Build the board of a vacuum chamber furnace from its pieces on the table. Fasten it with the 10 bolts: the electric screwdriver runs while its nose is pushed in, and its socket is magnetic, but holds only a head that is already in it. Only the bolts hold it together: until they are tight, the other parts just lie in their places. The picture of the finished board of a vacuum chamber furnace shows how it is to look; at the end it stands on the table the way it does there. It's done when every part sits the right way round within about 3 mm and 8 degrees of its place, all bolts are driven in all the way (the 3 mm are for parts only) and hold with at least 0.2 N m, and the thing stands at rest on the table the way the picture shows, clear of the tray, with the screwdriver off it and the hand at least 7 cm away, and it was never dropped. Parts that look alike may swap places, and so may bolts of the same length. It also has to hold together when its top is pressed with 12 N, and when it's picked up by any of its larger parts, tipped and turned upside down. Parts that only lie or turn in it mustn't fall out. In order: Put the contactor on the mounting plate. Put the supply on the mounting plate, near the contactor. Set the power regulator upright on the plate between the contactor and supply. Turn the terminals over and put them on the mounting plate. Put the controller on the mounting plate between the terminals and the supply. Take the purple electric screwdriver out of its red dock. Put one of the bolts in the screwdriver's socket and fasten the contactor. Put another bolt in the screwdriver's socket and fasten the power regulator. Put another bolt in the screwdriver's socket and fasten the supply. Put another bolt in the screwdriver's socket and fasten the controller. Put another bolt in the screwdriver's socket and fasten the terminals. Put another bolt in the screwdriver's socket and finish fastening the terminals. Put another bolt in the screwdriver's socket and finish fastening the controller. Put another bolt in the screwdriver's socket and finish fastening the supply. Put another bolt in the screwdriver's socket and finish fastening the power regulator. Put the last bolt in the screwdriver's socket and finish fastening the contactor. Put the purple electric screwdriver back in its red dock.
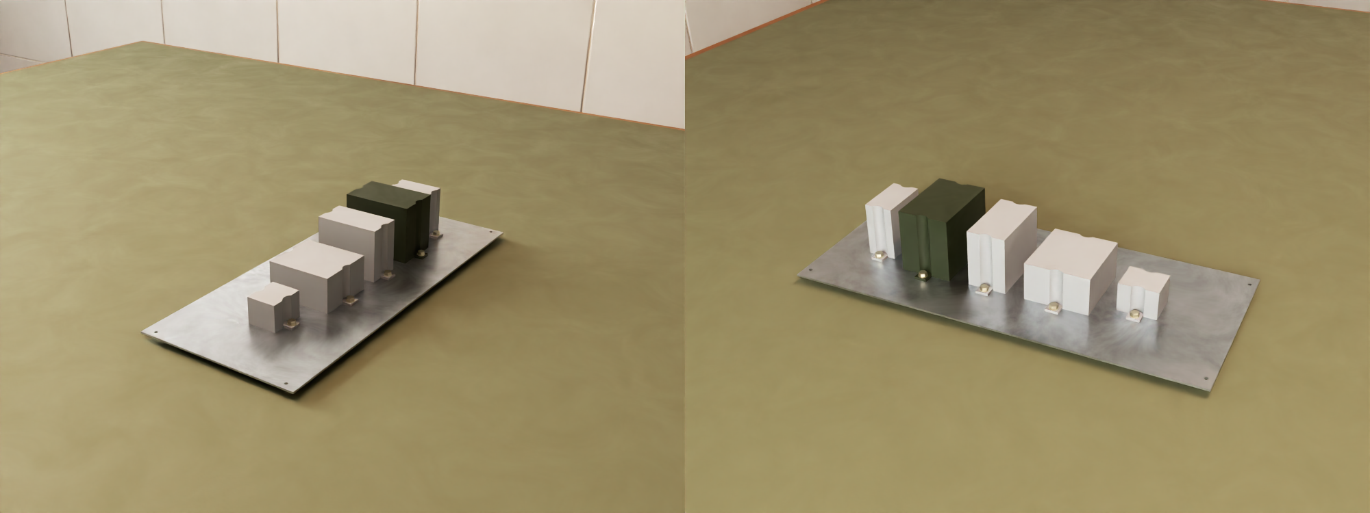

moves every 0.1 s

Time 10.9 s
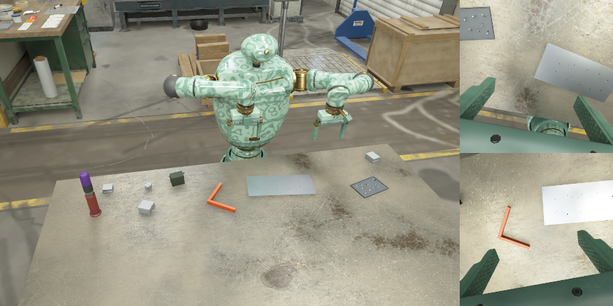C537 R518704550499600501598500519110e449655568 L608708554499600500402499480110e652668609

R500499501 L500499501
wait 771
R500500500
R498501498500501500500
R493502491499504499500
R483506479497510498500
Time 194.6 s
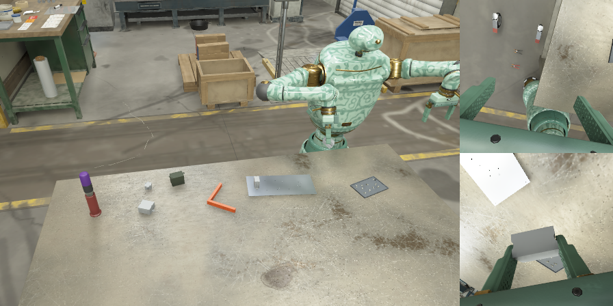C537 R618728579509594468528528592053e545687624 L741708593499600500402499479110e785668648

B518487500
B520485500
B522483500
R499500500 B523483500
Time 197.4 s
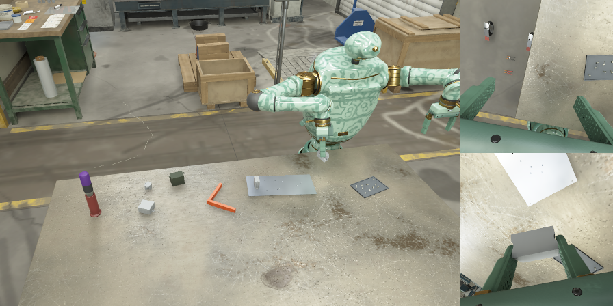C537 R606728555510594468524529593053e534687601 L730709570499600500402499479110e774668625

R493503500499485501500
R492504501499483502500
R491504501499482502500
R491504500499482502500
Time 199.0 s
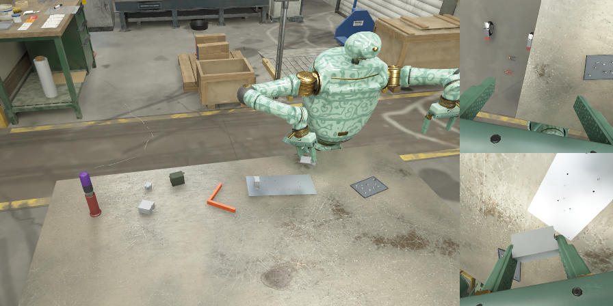C537 R592737555531592477433538564053e523689620 L730709570499600500402499479110e774668625

R490505500495482500500
R490505500495482500500
R491505500495482500500
R491505500495482500500
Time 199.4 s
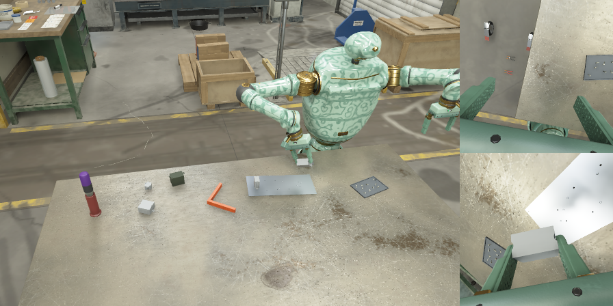C537 R587740555538591481418542538053e522689623 L730709570499600500402499479110e774668625

R491504501494482500500
R491503501494482500500
R491503501494482499500
R490503500494483499500
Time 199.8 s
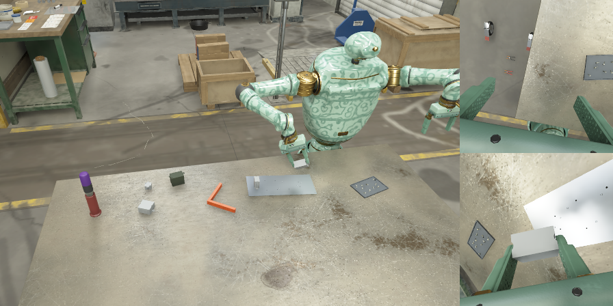C537 R583741555543589484411545511053e522689625 L730709570499600500402499479110e774668625

R490504500493483499500
R490505500493482499500
R490505500493482499500
R490505500493483499500
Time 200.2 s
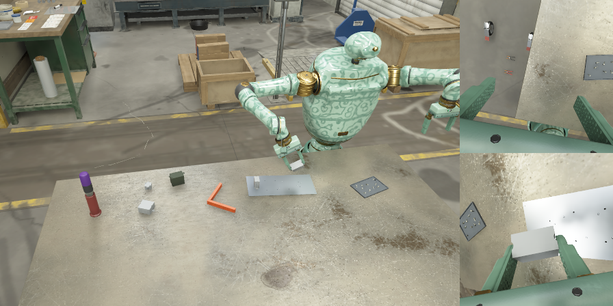C537 R579744555548587487413546484053e521689626 L730709570499600500402499479110e774668625

R490505500493483498500
R491504500492483498500
R491503500492483498500
R490503501492483498500
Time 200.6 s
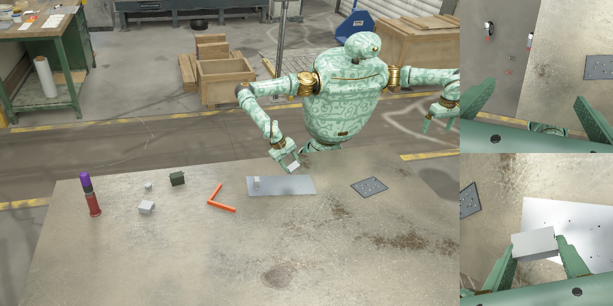C537 R575746555553584490421545458053e521689627 L730709570499600500402499479110e774668625

R490503501492483498500
R491503500491484498500
R492503500491484498500
R491504500491484498500
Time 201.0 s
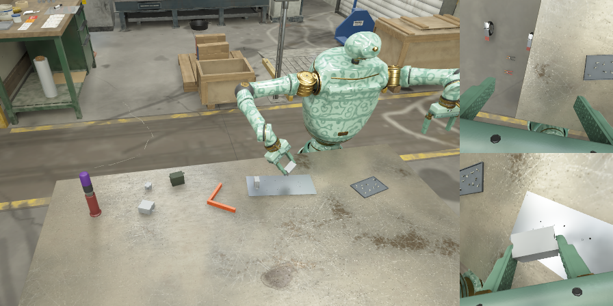C537 R571747555558581493435540435053e521689627 L730709570499600500402499479110e774668625

R491505500491484498500
R491505500491484497500
R491505500491484497500
R491505500490484497500
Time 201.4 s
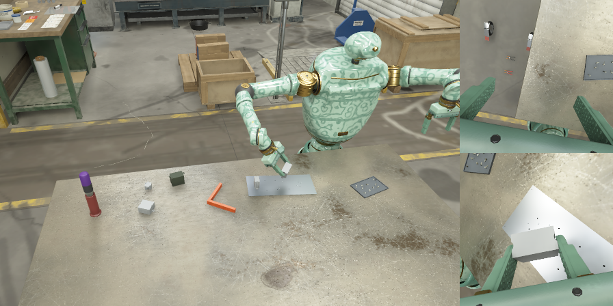C537 R567750555562579497454533417053e522690626 L730709570499600500402499479110e774668625

R491504501490484497500
R490504501490484497500
R490504501490485496500
R490505501489485496500
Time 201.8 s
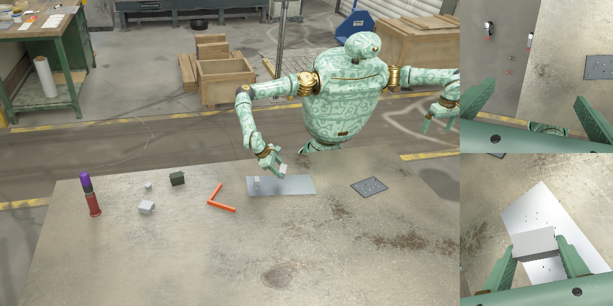C537 R562752555566575500476521405053e522691624 L730709570499600500402499479110e774668625

R490504501489485496500
R491504501489485497500
R491505500490486497500
R493509500492489497500
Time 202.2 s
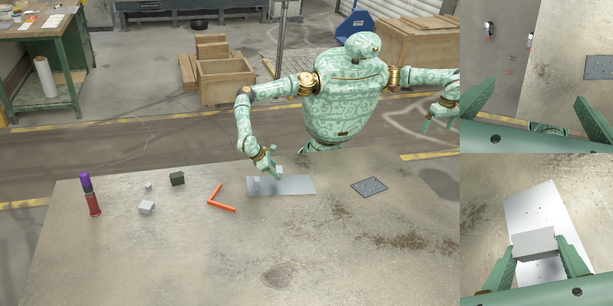C537 R558754555569572503498506400053e523692622 L730709570499600500402499479110e774668625

R495513501494492497500
R497517501496495499500
R499520502e503502493
R500517501
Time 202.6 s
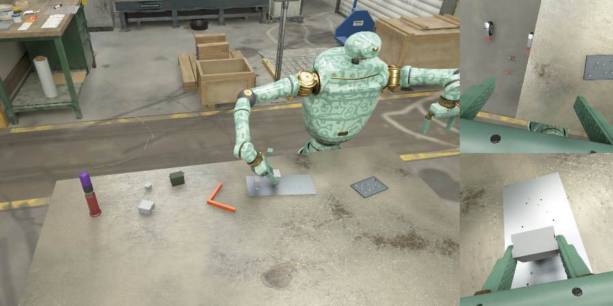C537 R557762556571570505507501400053e524694619 L730709570499600500402499479110e774668625

R500509499
R500505500
hold
hold
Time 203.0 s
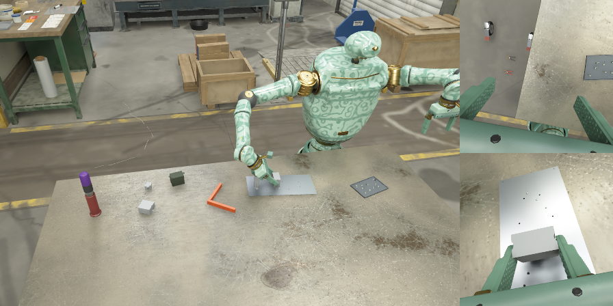C537 R557765555571571505506500400053e525695618 L730709570499600500402499479110e774668625

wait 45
R501499499
R502499499
R503499499
R502499499
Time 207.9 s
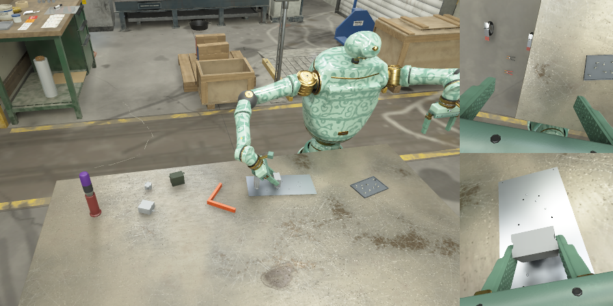C537 R558764555571571505506501400053e525695618 L730709570499600500402499479110e774668625

hold
hold
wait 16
R500500500
R499501500
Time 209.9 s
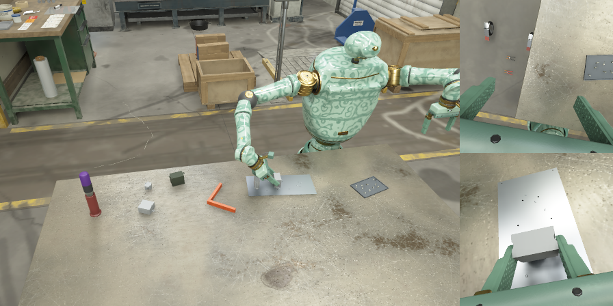C537 R558765554571571505506500400053e525695617 L730709570499600500402499479110e774668625

R499503500
R500504501
R500504501
R500503500
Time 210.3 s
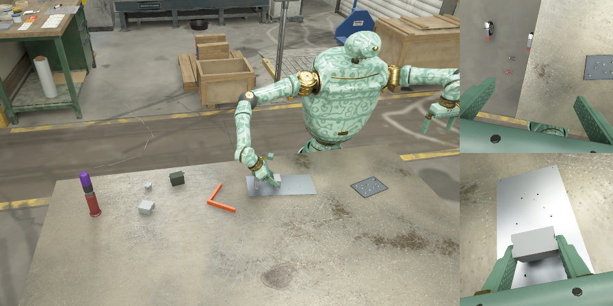C537 R558766554571571505506500400053e525696617 L730709570499600500402499479110e774668625

R500502500
R500501500500500500500
R500501500
hold
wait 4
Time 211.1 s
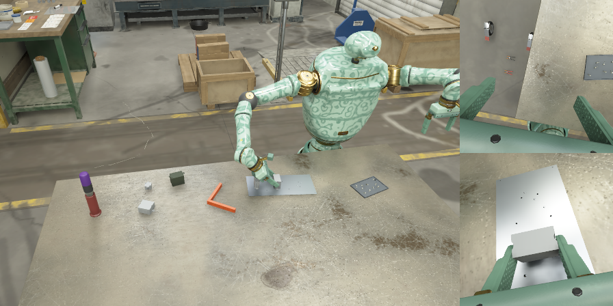C537 R558767554571570505506500400053e525696616 L730709570499600500402499479110e774668625

R500501500501500500515
hold
hold
R501499500
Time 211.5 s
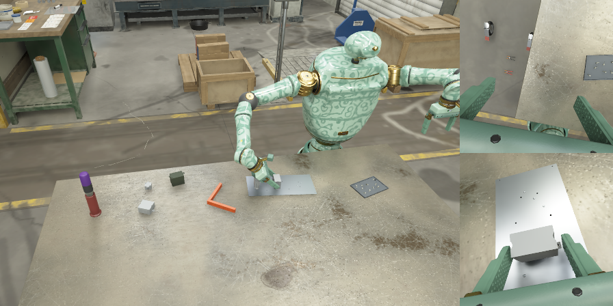C537 R558767554571570505506501400068e526696616 L730709570499600500402499479110e774668625

hold
hold
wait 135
R500497500
R499492500
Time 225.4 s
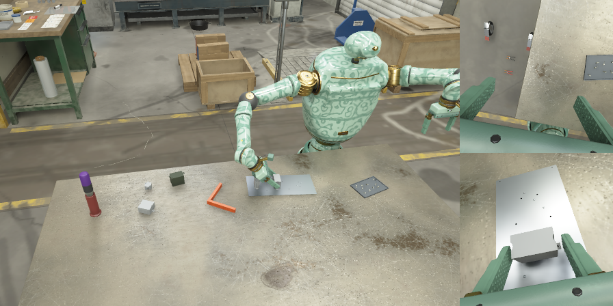C537 R558766554571570505506501400068e526696616 L730709570499600500402499479110e774668625

R499484500
R500474500
R501466500
R501460500
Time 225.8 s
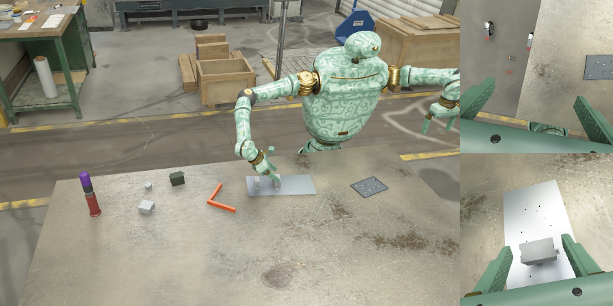C537 R558755554571570505506501400068e524693619 L730709570499600500402499479110e774668625

R500462501
R500471501
R500482501
hold
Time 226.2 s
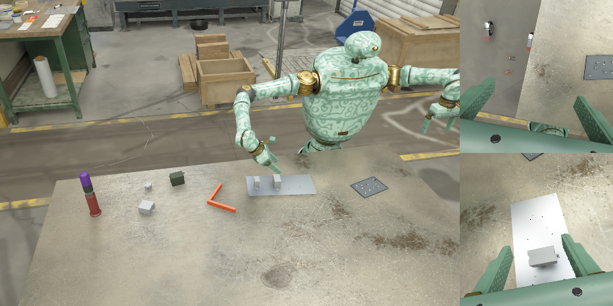C537 R558744554571570505506501400068e523691622 L730709570499600500402499479110e774668625

hold
hold
hold
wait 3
B500495500
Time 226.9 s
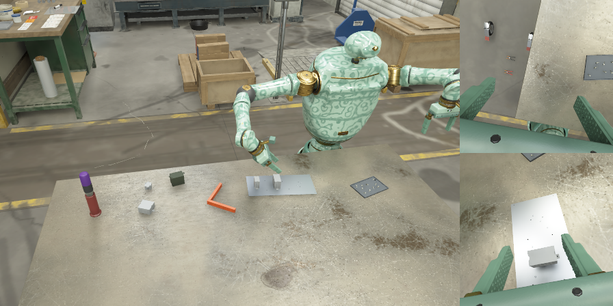C537 R558744554571570505506501400068e523691622 L730709570499600500402499479110e774668625

B500487500
B500478500
R498500500 B500470500
B501463500
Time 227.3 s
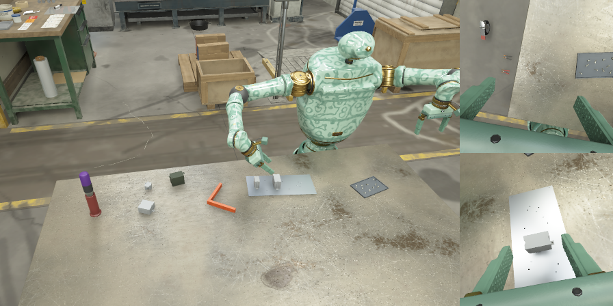C537 R548744552571570505506501400068e515691620 L720709568499600500402499479110e766668624

B501456500
B500450500
B500446500
B501443500
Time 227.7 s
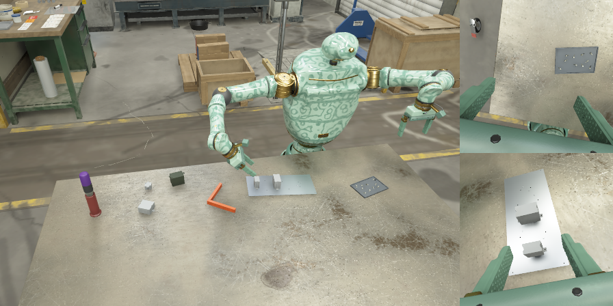C537 R527744547571570505506501400068e495690616 L699708563499600500402499479110e746668619

B501442499
B500440499
B500441500
B501444500
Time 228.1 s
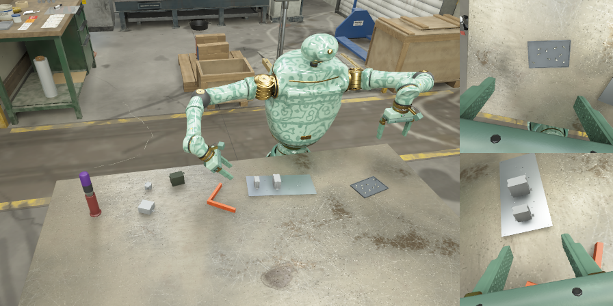C537 R502744542571570505506501400068e471690611 L674708558499600500402499479110e722668614

B501447500
B500453500
B500459500
B500466500
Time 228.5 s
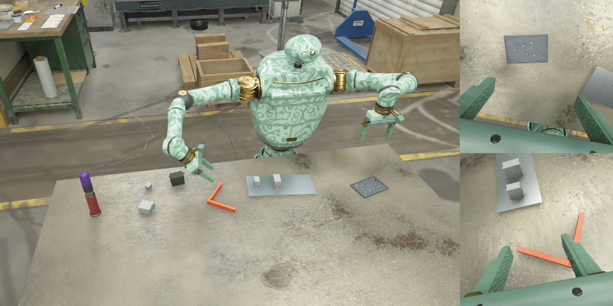C537 R484744539571570505506501400068e451691607 L656708554499600500402499479110e702668610

B500473500
B500482500
B501491500
hold
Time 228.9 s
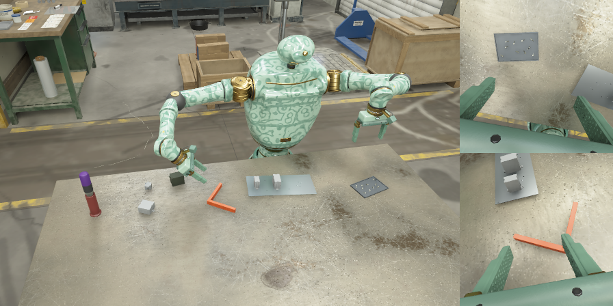C537 R477744537571570505506501400068e443690605 L649708552499600500402499479110e694668608

hold
hold
hold
hold
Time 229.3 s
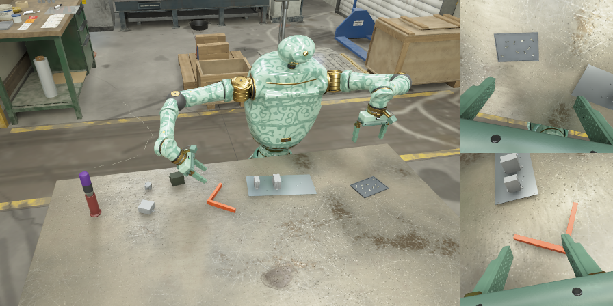C537 R478744537571570505506501400068e443690605 L649708552499600500402499479110e694668608

hold
hold
hold
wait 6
R499500502500501500516
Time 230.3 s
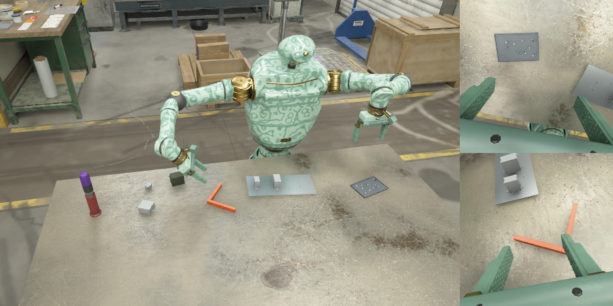C537 R478744537571570505506501400068e443690605 L650709552499600500402499479110e694668608

R496502504500504501500
R491504507500508502500
R486507512499512502500
R483508515499516502500
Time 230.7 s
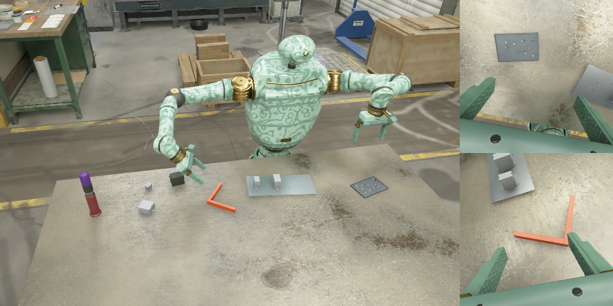C537 R474746540570572498496501400084e441689611 L650709552499600500402499479110e694668608

R481507518499518502500
R481507518499518501500
R481507517499518501500
R481507517499517501500
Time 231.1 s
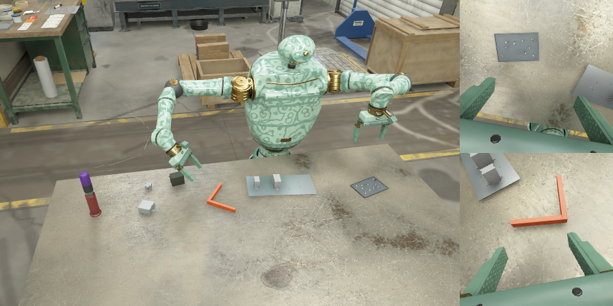C537 R467749547565573479469499405084e438684626 L650709552499600500402499479110e694668608

R481506517499517500500
R481506517498518499500
R481506517498518499500
R480506517498518498500e503499532
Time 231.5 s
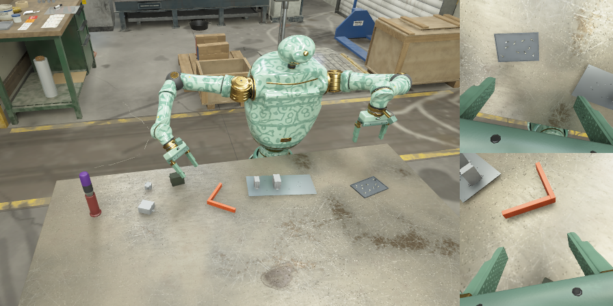C537 R459752554558572461446497416084e439680639 L650709552499600500402499479110e694668608

R480505517498518498500
R480505517497517498500
R480506517497517497500
R480506516497517496500
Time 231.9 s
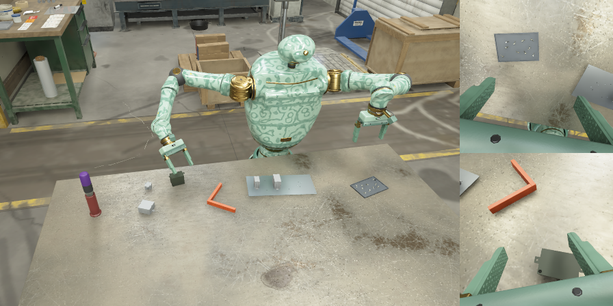C537 R451755561548568445426497432084e441681652 L650709552499600500402499479110e694668608

R479507517496517496500
R479506518496517496500
R481505517496516496500
R484505514497513496500
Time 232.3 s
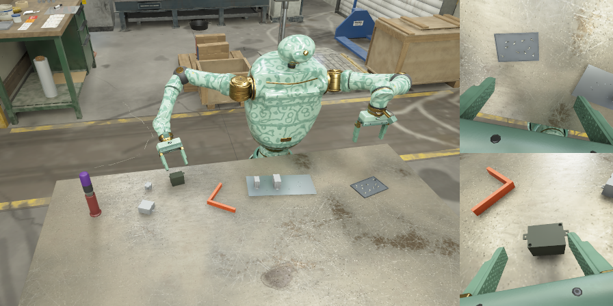C537 R442757568537562431412499453084e445685663 L650708552499600500402499479110e694668608

R489504511497509497500
R493502507498505498500
hold
hold
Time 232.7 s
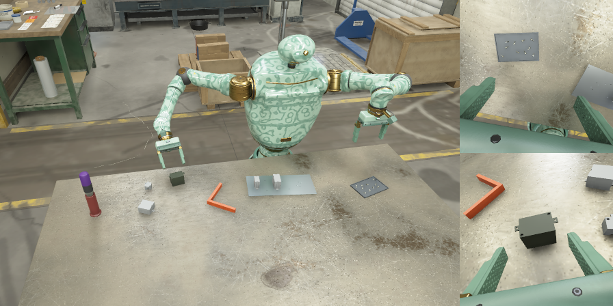C537 R439758571532559426408500461084e447688668 L650708553499600500402499479110e694668608

hold
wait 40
R500500500
R501502497500501500500
R503506493
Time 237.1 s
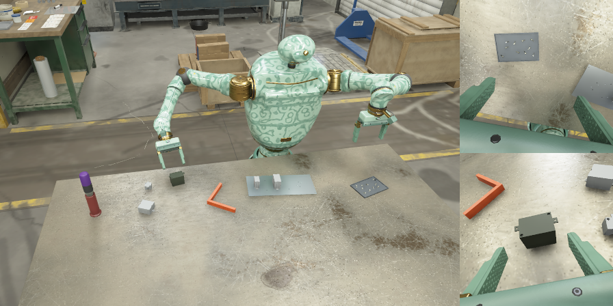C537 R439759571532559426408500461084e447688667 L650709552499600500402499479110e694668608

R505512487
R505516483
R505516482
R504513485
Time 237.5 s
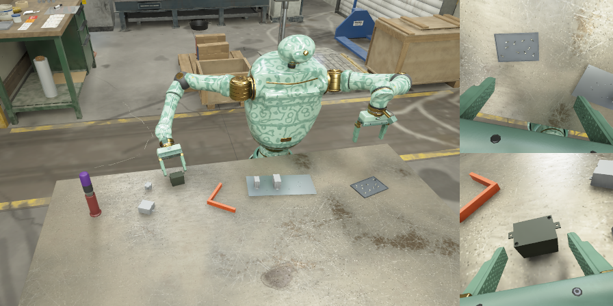C537 R441765564532559426408501461084e444692662 L650709552499600500402499479110e694668608

R504508490
R503503495
hold
R501500500
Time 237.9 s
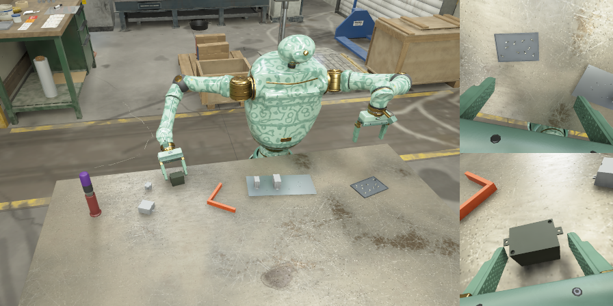C537 R443767561532559426408501461084e443694659 L650709552499600500402499479110e694668608

R500500500500500501460
hold
hold
hold
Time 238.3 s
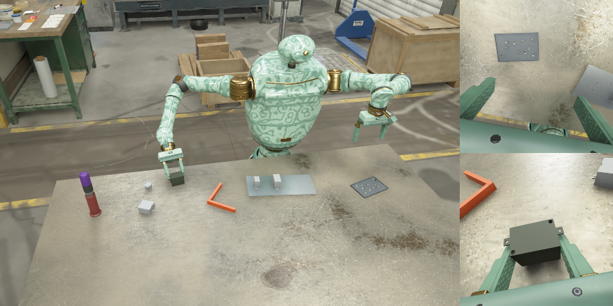C537 R443767561531559426408500461058e443694659 L650709552499600500402499479110e694668608

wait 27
R500497500
R500492500
R500486500501500500500
R499480500
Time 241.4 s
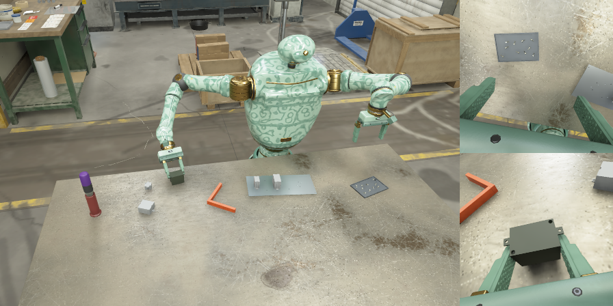C537 R443765561531559426408500461058e443691659 L650709552499600500402499479110e694668608

R499481499505500502500
R500488499509500504500
R502495499513500506500
R502499499516500507500
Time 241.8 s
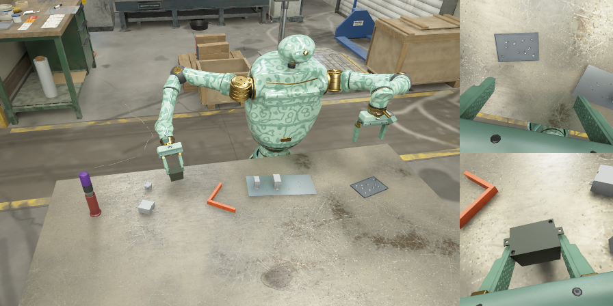C537 R442759561527570434408500462058e442678653 L650709552499600500402499479110e694668608

R502500499518500507500
R502501499518500507500
R501501500517500507500
R501500500517500507500
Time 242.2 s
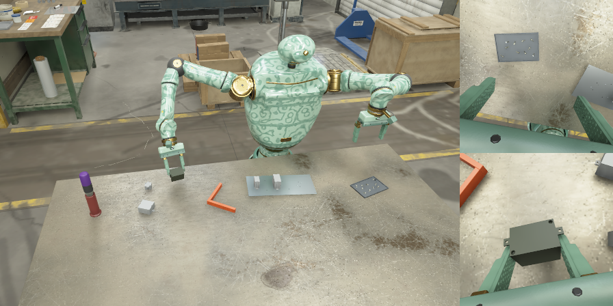C537 R443759560519587454408500462058e442662636 L650709552499600500402499479110e694668608

R501499500517500507500
R501499500518500508500e510484465
R500499500518500508500
R500499500517500508500
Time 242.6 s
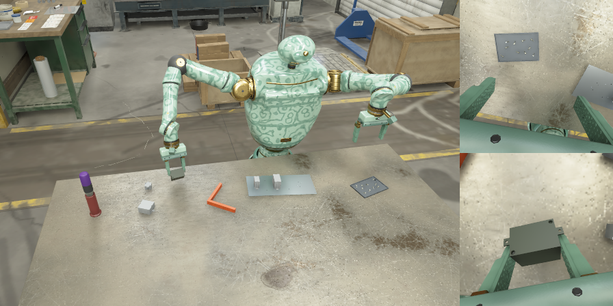C537 R444760560509597479408501462058e446655621 L650709552499600500402499479110e694668608

R500498500517500507500
R500498500517500507500
R500498500517500507500
R500498500517500508500
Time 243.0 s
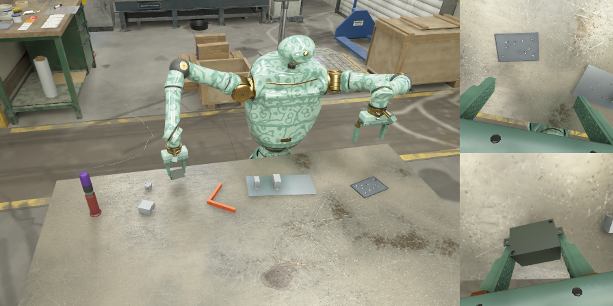C537 R443759560499600504408501462058e450654608 L650709552499600500402499479110e694668608

R500497500518500508500
R500496501518500507500
R500496501517500507500e519503464
R500495500517500507500
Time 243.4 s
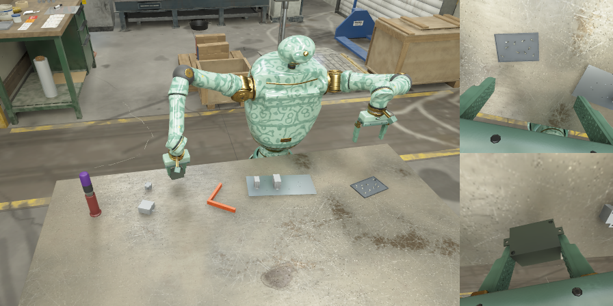C537 R443758560488595530407500462058e456655594 L650709552499600500402499479110e694668608

R500495499517500507500
R500496499516500507500
R500502500513500506500
R500509501510499504500
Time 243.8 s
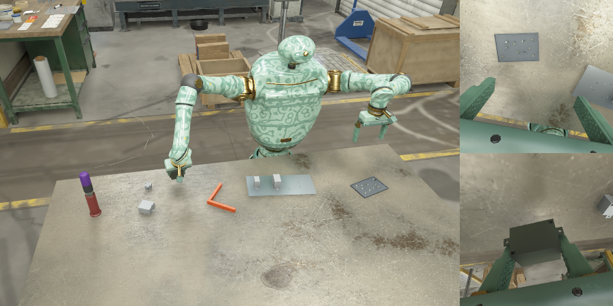C537 R443757559480584551407500462058e465659580 L650709552499600500402499479110e694668608

R500516501506499502500
R499520500502500501500
R499519500
R500514500
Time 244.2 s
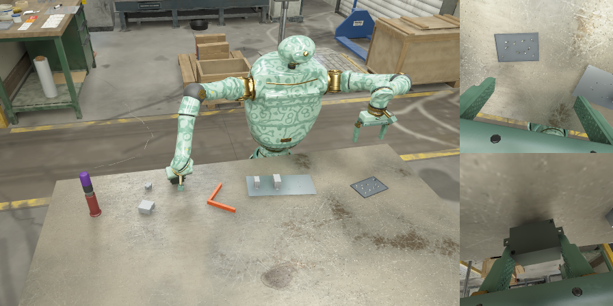C537 R443765559478580556407501462058e467667574 L650709552499600500402499479110e694668608

R500507500
hold
hold
R500499501
hold
